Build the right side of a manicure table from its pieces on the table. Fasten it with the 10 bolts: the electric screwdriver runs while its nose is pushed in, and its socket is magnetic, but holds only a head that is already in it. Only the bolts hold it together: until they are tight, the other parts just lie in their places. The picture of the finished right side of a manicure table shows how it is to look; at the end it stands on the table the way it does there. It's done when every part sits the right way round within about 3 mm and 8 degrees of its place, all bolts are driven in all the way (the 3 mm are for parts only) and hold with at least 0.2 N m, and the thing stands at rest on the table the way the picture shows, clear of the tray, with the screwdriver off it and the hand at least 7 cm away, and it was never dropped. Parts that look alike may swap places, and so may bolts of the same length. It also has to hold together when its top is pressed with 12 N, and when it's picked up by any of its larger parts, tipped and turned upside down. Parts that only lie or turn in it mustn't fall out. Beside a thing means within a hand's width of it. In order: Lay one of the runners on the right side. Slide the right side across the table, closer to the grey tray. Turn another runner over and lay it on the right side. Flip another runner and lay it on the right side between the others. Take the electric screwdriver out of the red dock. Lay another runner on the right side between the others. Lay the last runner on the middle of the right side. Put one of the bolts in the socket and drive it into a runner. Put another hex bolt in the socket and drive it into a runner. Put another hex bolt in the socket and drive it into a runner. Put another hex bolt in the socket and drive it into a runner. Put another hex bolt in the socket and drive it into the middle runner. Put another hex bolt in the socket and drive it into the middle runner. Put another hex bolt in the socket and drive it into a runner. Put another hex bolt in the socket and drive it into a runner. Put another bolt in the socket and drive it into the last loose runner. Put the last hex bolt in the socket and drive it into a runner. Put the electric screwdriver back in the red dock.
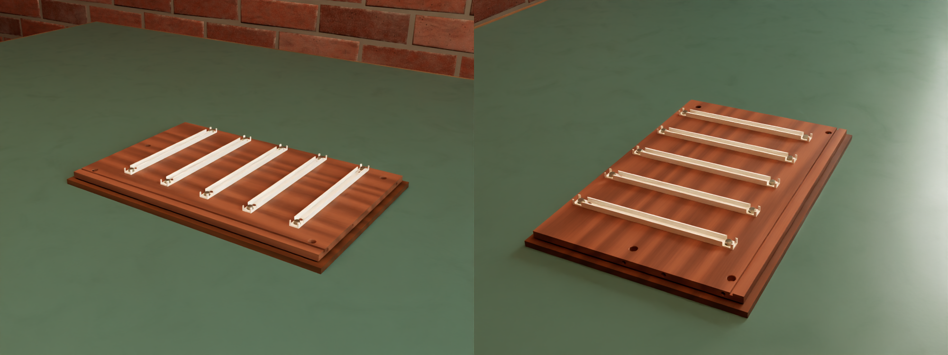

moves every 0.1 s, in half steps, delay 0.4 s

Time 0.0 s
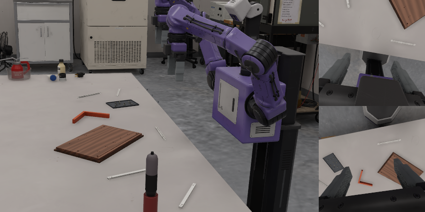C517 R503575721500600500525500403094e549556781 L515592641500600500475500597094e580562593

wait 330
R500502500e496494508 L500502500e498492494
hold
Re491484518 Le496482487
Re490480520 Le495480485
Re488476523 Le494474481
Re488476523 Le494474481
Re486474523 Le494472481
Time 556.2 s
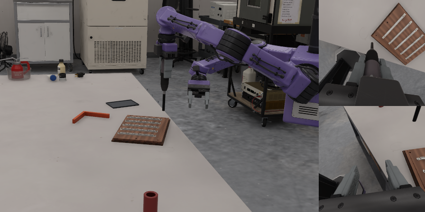C517 R536633680500553415400500500059e606586769 L501596648500600500454500589032e557553586

R504498520500504500500 L498496526500506500500 B543504563
R504498526500508500500 L496496533500506500500 B538504555
R502498533501510502500 L492494540500508500500 B532503545
R502498539501510502500 L490494547501510502500 B526502535
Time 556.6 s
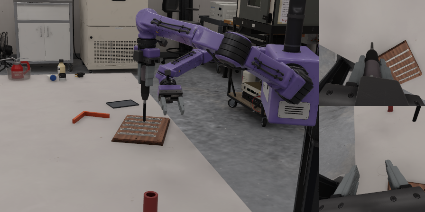C517 R512633656520553417403500477059e559586759 L485596617500600500435500576032e554553570

R497498545500510500500 L484496555499512503500 B519502524
R497498549500510500500 L483496560499512503500 B511502515
R498498549500512500500e526502542 L483496560498512501500
R500498546500512500500 L486494555500510500500e476502545
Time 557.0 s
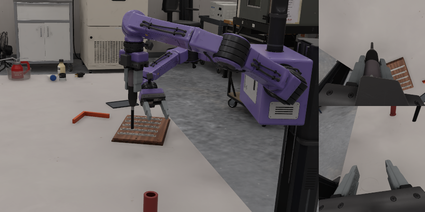C517 R499633643528553420405500467059e534585752 L476596601500600501428500569032e551552564

R503498537e521504533 L491494545500508500500
R500496521500504500500 L493496525
hold
R499500503 L498500501
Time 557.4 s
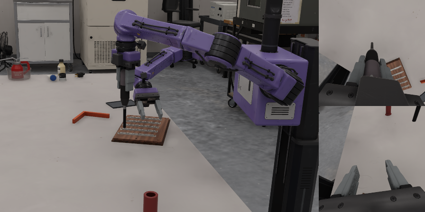C517 R496633648524553419404500472059e533584757 L471596608500600500431500573032e545554571

L499496503
R502498506500502500500 L500496506
hold
L499498504500502500500
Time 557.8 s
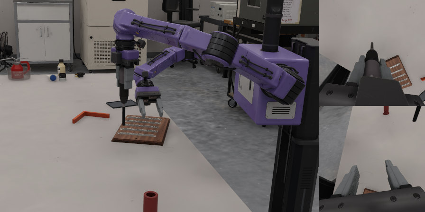C517 R496633650523553419404500473059e534585759 L470596610500600500432500574032e544553573

R500500500
hold
B500500500
hold
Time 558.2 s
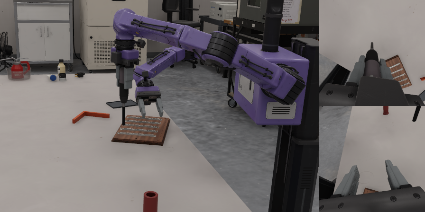C517 R496633651522553418403500474059e534584760 L470595611500600500432500574032e544553574

hold
hold
hold
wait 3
L504498492500496500500
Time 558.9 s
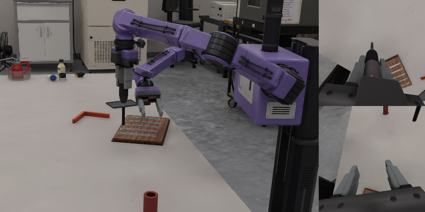C517 R496633651522553418403500474059e534584760 L470595611500600500433500574032e544553574

L507498481500492500500
L512498457500484500500
L518498431500476500500
L526498402500466500500
L530500382500458500500
L532500368500454500500
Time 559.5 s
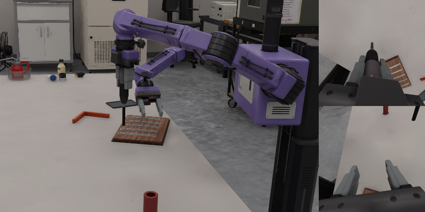C517 R496633651522553418404500474059e534584760 L471595609500600500430500571032e545553571

L531498365499452498500
L534498366499452498500
L535498370499452498500
L535500372500452500500
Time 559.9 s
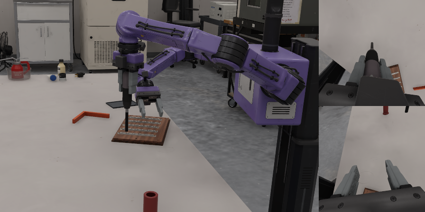C517 R496633651522553418404500474059e534584760 L474596593499600500418499557032e550553562

L535500372500452500500
L535500370500450500500
L534498368500450500500
L534498366499452498500
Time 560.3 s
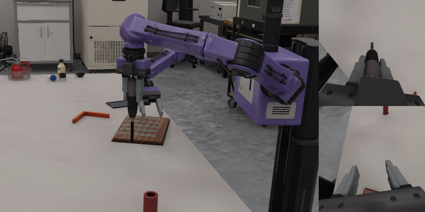C517 R496633651522553418404500474059e534584760 L481596568500600500404500529032e561555547

L532498366497452499500
L528498370497458499500
L526498377498464501500
L524502388500474500500
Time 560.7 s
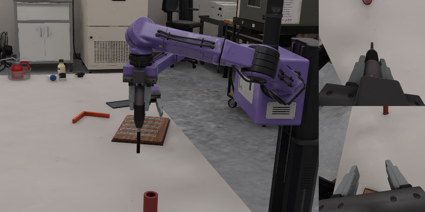C517 R496633651522553418404500474059e534584760 L487596546500600501400499500032e570557540

L521504399500484500500
L519506414
L517506426498496501500
L514504443
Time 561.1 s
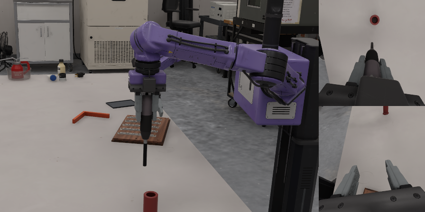C517 R496633651522553418404500474059e534584760 L492597525500600500402500478032e573558537

L511502461
L505500477
hold
hold
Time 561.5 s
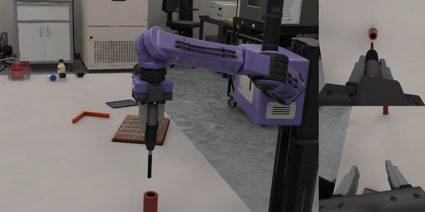C517 R496633651522553418404500474059e534584760 L495598511500600500403500475032e574560536

hold
hold
hold
hold
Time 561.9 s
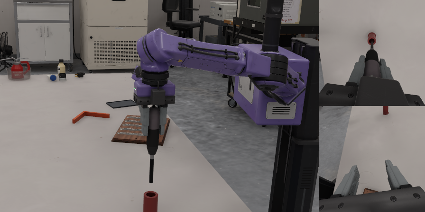C517 R496633651522553418404500474059e534584760 L496598508500600500403500475032e573560536

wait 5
L501502502
L501512502
L501530504
L501552504
L501566504
L501574504
L501570502e509538482
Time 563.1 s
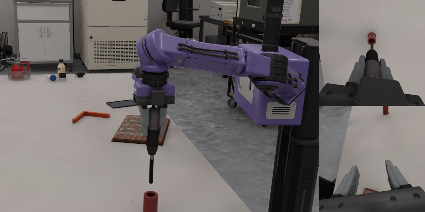C517 R496633651522553418404500474059e534584760 L496600509500600500403500475032e574561536

L501564502
L501558504
L501556504
L501552504
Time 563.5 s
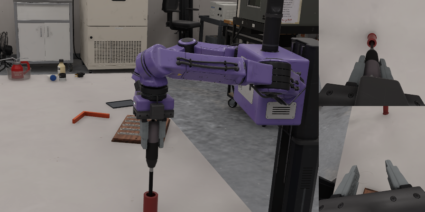C517 R496633651522553418404500474059e534584760 L496611509500600500403500475032e576566533

L503548501
L503538501
L503530501
L503520501
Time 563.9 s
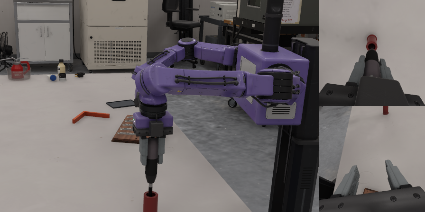C517 R496633651522553418403500474059e534584760 L496622509500600500403500475032e577571531

L503512501
L501506502
L501502502
hold
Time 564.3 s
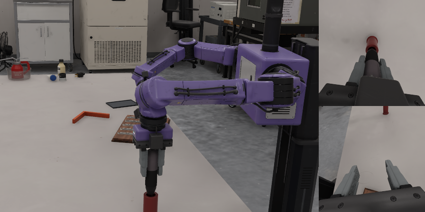C517 R496633651522553418404500474059e534584760 L496629509500600500403500475032e577573530

hold
hold
hold
hold
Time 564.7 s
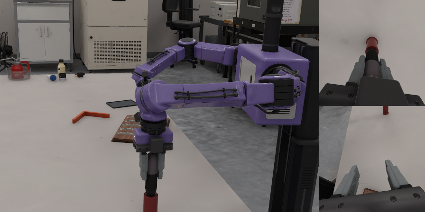C517 R496633651522553418404500474059e534584760 L496630509499600499403499475032e578573530

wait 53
L501500504502500499515
hold
hold
hold
L499500498500500500515
hold
hold
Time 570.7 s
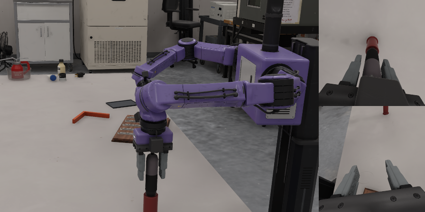C517 R496633651522553418404500474059e534584760 L496630510500600500403500475047e577573530

L500496500
L500488500
L500468500
L500446500
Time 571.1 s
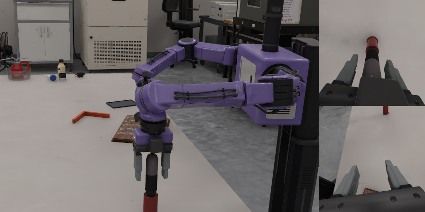C517 R496633651522553418404500474059e534584760 L496630510500600500403500475062e577573530

L500420500
L501402502
L501396502
L502402499
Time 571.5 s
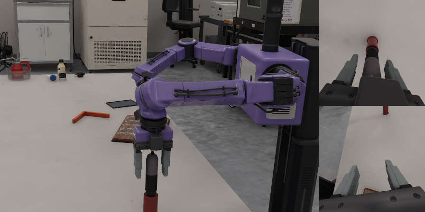C517 R496633651522553418404500474059e534584760 L496626510500600500403500475062e577572531

L500422500
L502446499
L500470500
hold
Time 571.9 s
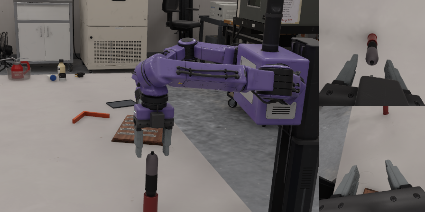C517 R496633651522553418404500474059e534584760 L496609510499600500403499475062e576565533

hold
hold
hold
hold
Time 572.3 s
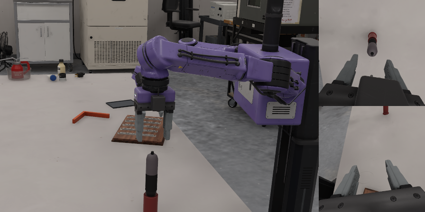C517 R496633651522553418404500474059e534584760 L496602510500600500403500475062e575562535

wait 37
R509496501
R518492503
R541482510
R564472516
R589460523
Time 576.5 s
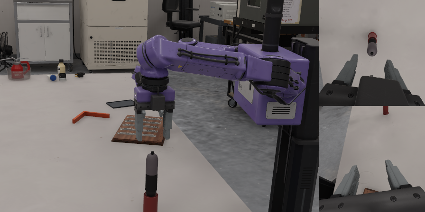C517 R496633651522553418404500474059e534584760 L496602510500600500403500475062e575562535

R603454529e559478561
R603456527
R591462524
R566472515
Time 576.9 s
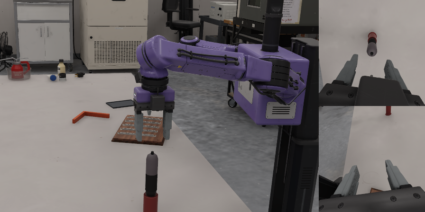C517 R505629653522553418403500474059e539581766 L496602510500600500403500475062e575562535

R539484511
R518494505
hold
hold
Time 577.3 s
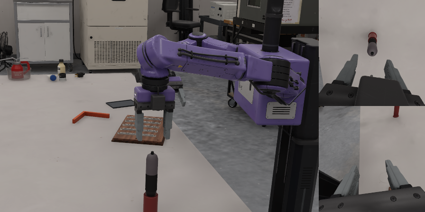C517 R520622657522553418403500474059e548578775 L496602510500600500403500475062e574562535

hold
hold
hold
hold
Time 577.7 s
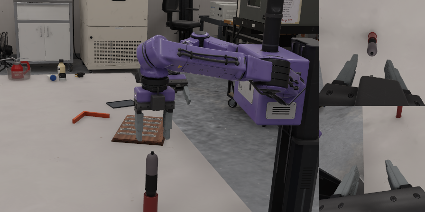C517 R523621658522553418403500474059e550578776 L496602510500600500403500475062e574562535

hold
hold
hold
hold
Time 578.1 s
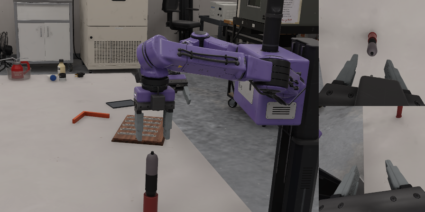C517 R523621658522553418404500474059e550578776 L496602510500600500403500475062e575562535

hold
hold
hold
hold
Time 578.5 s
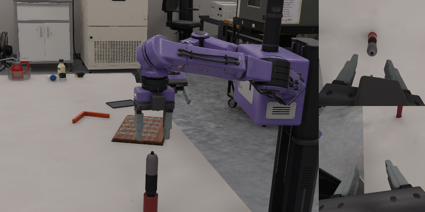C517 R523621658522553418404500474059e550578776 L496602510500600500403500475062e575562535

done
